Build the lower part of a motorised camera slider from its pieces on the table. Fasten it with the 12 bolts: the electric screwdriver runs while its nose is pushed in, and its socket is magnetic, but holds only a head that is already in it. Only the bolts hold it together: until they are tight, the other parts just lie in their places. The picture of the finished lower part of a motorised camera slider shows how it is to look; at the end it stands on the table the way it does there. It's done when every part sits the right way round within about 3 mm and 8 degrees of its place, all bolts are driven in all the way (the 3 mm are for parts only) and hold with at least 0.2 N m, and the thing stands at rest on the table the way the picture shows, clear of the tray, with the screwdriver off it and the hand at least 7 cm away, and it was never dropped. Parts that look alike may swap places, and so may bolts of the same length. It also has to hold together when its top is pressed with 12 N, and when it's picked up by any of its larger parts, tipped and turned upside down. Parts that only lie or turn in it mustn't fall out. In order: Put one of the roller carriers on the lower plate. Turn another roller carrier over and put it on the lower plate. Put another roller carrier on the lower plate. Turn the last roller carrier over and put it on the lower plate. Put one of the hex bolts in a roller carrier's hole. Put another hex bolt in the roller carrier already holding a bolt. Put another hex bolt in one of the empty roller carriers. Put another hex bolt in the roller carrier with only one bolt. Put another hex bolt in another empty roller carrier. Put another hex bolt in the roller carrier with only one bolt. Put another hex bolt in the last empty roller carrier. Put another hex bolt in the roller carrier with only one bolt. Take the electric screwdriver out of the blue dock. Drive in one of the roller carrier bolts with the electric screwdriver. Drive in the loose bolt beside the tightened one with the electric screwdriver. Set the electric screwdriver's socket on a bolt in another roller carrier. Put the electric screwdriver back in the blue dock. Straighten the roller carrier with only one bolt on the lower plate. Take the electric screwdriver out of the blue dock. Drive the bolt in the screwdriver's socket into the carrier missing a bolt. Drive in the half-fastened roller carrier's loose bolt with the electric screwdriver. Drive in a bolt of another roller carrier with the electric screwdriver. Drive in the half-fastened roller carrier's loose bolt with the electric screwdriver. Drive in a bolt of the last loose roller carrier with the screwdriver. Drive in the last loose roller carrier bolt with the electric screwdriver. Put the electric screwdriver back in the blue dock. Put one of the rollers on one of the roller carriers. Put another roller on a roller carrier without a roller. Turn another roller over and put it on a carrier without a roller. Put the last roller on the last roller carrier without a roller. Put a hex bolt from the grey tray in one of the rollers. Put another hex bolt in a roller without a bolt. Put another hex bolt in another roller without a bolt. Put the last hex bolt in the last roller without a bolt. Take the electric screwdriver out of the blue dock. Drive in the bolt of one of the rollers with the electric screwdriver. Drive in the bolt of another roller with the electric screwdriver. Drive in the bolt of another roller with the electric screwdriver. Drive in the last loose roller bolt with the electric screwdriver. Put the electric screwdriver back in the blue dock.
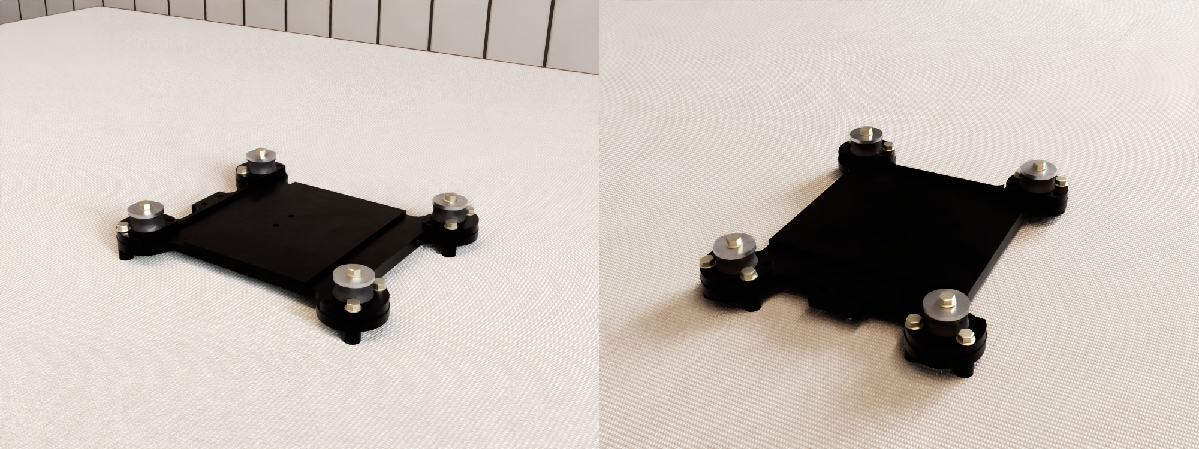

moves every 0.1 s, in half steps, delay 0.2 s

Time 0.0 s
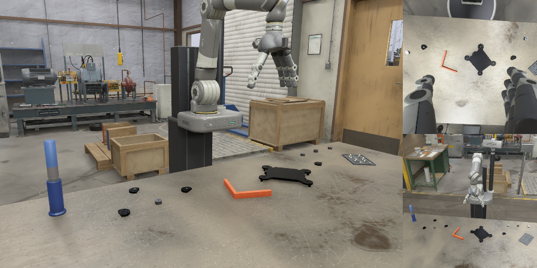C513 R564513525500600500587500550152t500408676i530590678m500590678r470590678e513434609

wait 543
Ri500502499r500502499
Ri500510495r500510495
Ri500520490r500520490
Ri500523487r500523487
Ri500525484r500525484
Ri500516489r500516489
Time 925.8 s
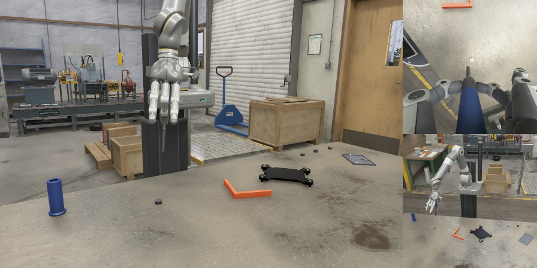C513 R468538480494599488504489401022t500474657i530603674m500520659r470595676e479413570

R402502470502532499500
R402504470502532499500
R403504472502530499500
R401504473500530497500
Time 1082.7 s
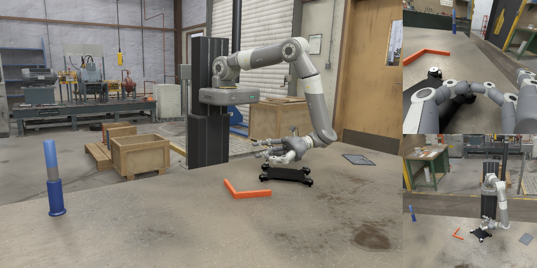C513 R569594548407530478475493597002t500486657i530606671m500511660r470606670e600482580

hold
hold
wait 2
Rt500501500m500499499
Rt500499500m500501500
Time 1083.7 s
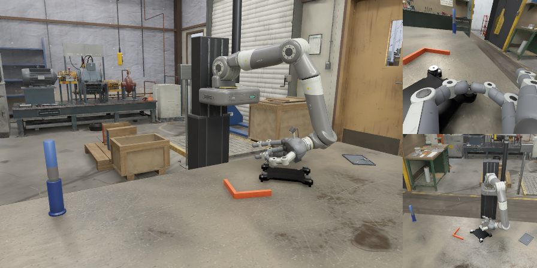C513 R569595548407530478475493597005t500484658i530606671m500513660r470606670e600483580

Ri500515489r500514490
Ri500512491r500511491
Ri500507494r500508494
Ri500504496r500505496
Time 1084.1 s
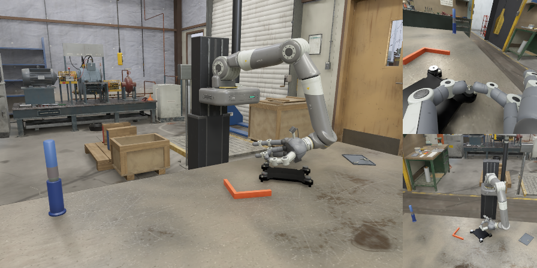C513 R569595548407530478475493597011t500482657i530620661m500517660r470619661e600483580

hold
hold
Ri500501499r500502498
hold
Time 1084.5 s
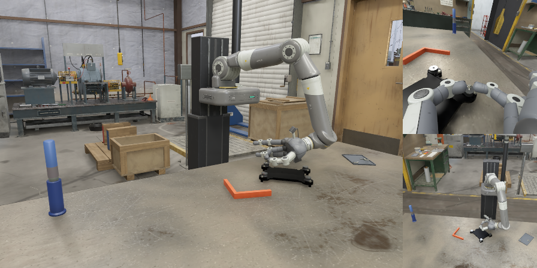C513 R569595548407530478475493597012t500482657i530624657m500517660r470622660e600483580

Ri500501500r500504496
hold
hold
Rr500504496
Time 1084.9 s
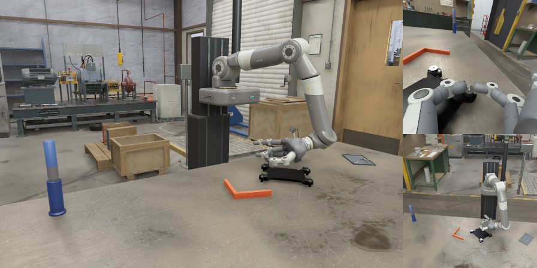C513 R569595548407530478475493597012t500482657i530626656m500517660r470622659e600483580

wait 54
R500498500
R500486500
R500472500
R521462506502500493500
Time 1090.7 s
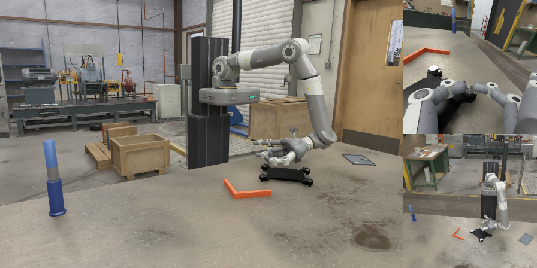C513 R569594548407530478475493597012t500482657i530625657m500517660r470622660e600481580

R547460512504504486500t500502500m500498500r500503497
R571466519504506481500t500501500i500499500m500497499r500502498
R585474523506506476500t500504498i500497503m500494497r500499500
R593478523506508474500t500506497i500493506m500490495r500496503e488468505
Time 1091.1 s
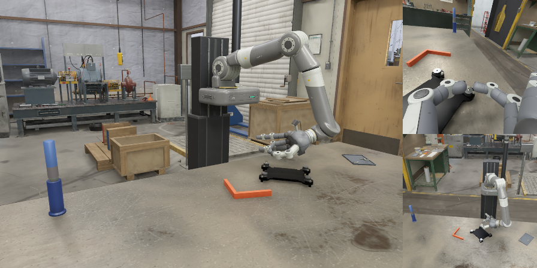C513 R576586550409537480476493597010t500482657i530625657m500516660r470621660e599471582

R596482524505508472500i500492507m500492496r500494505
R596486524507508471500t500499502i500504496m500504503r500510491
R596490527507508471500r500512490
R594492525505508472500i500505496r500510491
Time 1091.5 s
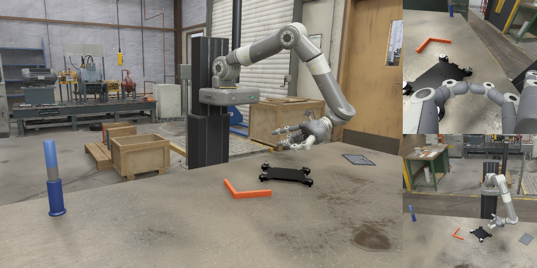C513 R595582555416553486479493598000t500487655i530618663m500508656r470614666e597466584

R593496523505506472500t500498501e496498495
R596498524507506471500i500505496r500501499
R596498524507508471500
R594498525504508471500
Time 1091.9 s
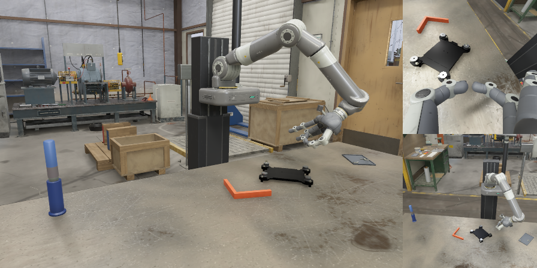C513 R620581561431572493483493598007t500484658i530621661m500515660r470624657e597464584

R594498525504508471500i500503497
R593500523504508471500
R593502523504506471500i500503497
R594506525504506471500e501516492
